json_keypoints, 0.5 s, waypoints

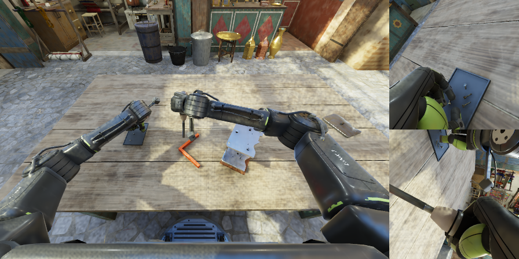R 577 37 173, 74 -30 -60, 28 95 -13, 0, tips 15 43 122, 21 49 125, 4 45 121, -12 47 122, -27 89 109. L 556 286 32, 0 0 -100, -53 -85 0, 4, tips 17 -33 106, 18 -61 108, 6 -43 74, -10 -40 66, -21 -39 60. Base. Head 0 50. Camera 101 2 581, 64 0 -77, 0 -100 0
{"right": {"points": [487.8, 72.9, 244.5, 574.4, 27.5, 174.2, 579.9, 46.5, 171.6], "thumb": [15.1, 43.1, 121.9], "index": [21.0, 49.3, 125.2], "middle": [4.1, 44.5, 121.3], "ring": [-12.0, 47.2, 121.9], "little": [-27.4, 89.1, 109.2]}, "left": {"points": [556.6, 286.3, 151.9, 549.9, 275.8, 31.9, 562.9, 296.2, 31.8], "thumb": [17.5, -32.7, 106.5], "index": [18.4, -60.7, 108.3], "middle": [5.8, -43.3, 73.9], "ring": [-10.0, -40.2, 66.0], "little": [-21.2, -39.1, 59.5]}, "base": [0.0, 0.0, 0.000], "head": [0.001, 0.872]}

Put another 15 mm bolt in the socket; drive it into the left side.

{"right": {"points": [439.3, 41.6, 262.1, 536.0, 19.2, 194.0, 540.9, 38.3, 197.6], "thumb": [19.6, 64.5, 112.7], "index": [18.2, 22.5, 110.3], "middle": [4.3, 43.4, 120.6], "ring": [-12.0, 47.4, 121.9], "little": [-27.2, 89.2, 109.5]}, "left": {"points": [557.6, 286.8, 147.4, 552.1, 278.1, 27.4, 562.8, 295.1, 27.4], "thumb": [17.5, -35.7, 105.5], "index": [18.4, -57.7, 107.3], "middle": [5.8, -43.3, 71.9], "ring": [-10.0, -40.2, 64.0], "little": [-21.2, -39.1, 58.0]}, "base": [0.0, 0.1, 0.000]}
